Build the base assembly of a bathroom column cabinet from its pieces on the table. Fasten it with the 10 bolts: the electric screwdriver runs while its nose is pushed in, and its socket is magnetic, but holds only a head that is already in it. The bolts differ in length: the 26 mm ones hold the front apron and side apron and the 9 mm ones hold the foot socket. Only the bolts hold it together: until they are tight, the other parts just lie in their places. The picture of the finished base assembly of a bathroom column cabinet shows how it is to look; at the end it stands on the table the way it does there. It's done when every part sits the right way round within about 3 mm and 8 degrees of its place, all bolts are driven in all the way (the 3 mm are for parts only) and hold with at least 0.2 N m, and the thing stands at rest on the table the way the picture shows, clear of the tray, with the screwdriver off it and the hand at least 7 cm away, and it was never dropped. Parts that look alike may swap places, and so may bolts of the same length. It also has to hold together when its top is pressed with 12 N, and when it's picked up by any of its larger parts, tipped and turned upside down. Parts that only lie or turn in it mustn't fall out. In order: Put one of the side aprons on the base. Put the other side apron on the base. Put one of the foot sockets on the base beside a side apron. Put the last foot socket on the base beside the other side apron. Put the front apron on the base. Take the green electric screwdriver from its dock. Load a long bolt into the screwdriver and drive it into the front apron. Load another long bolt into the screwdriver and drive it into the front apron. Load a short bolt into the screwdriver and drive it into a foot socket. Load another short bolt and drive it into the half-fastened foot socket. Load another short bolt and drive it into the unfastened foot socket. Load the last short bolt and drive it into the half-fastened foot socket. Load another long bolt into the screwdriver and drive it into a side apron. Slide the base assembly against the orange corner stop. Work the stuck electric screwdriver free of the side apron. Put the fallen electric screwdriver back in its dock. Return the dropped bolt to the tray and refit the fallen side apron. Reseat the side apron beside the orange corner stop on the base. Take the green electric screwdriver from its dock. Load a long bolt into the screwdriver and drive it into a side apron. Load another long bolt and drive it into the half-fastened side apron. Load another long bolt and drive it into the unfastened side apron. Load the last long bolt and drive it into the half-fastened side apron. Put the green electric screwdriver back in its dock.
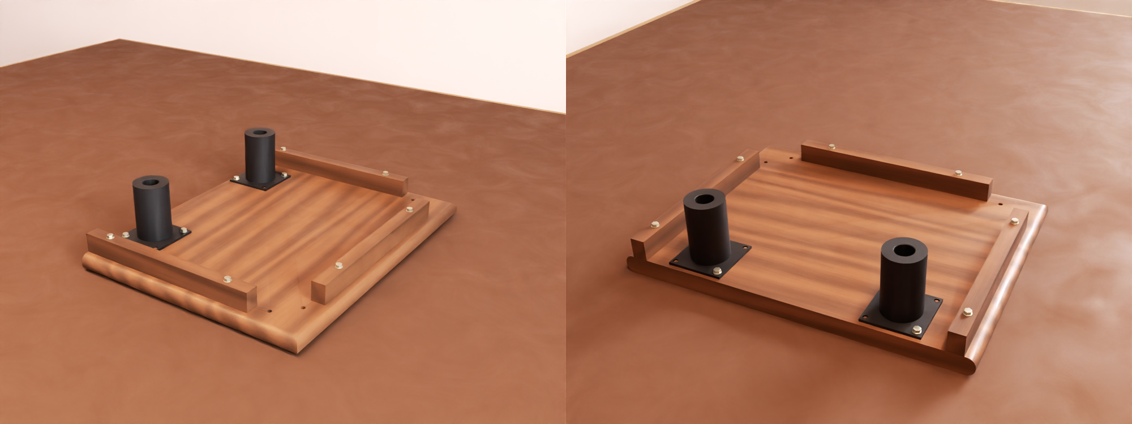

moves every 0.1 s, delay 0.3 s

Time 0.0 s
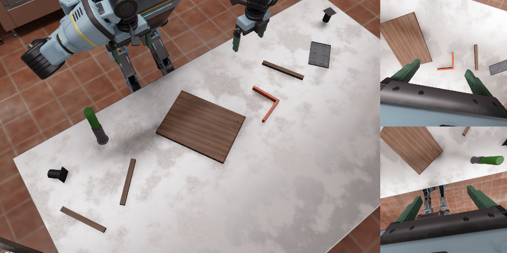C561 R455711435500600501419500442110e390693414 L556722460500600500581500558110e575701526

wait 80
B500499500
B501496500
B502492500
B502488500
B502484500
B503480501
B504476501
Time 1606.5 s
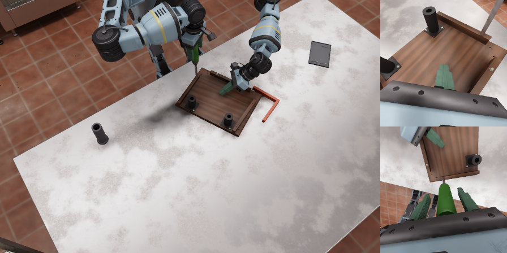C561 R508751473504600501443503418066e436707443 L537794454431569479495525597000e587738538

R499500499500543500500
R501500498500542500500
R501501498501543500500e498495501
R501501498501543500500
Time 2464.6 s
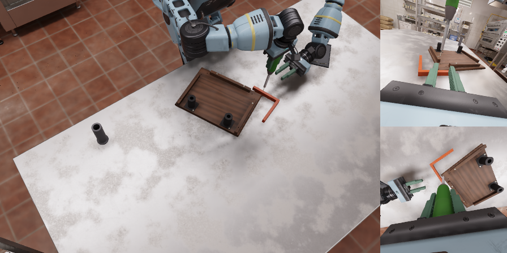C561 R579742446497600504419500442033e502698439 L597779464420509440440499580036e659727554

R470499459 L467493458502493498500
R470498460500500500500 L468493457501493498528
R473499464 L467495457502493498500
R478500470 L469493458502493498500e472512473
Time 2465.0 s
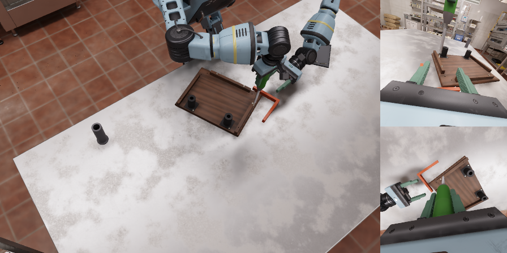C561 R566743427497600504419500442033e491699437 L584776448426513434433499574079e651729542

R484505477e492501499 L472494463502494498500
R490508484 L477497470501494498500
R496506493 L482498475500496499500
R499506498 L485504480501497499500
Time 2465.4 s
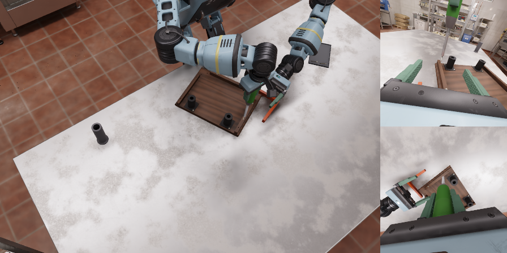C561 R555744412497600504419500442033e485701436 L570774429433517428426499568100e639734530

L487508483
R500500500 L489511487
L493509491
L496506495
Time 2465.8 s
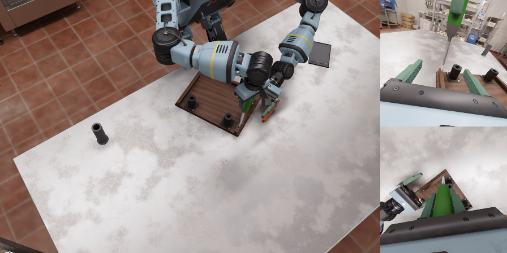C561 R554747409497600504419500442033e484702436 L562774418437519424423499564100e629736523

L498502498
hold
hold
hold
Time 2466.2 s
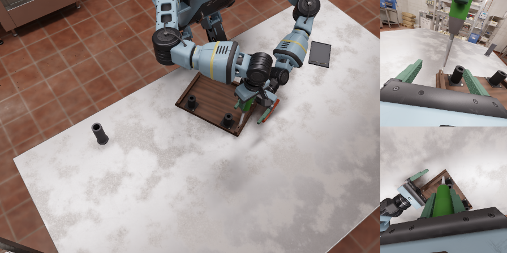C561 R554747409497600504419500442033e484702436 L559777415438519424423499563100e624737520

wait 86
R499501501
R499504501
R499505501
R499504502
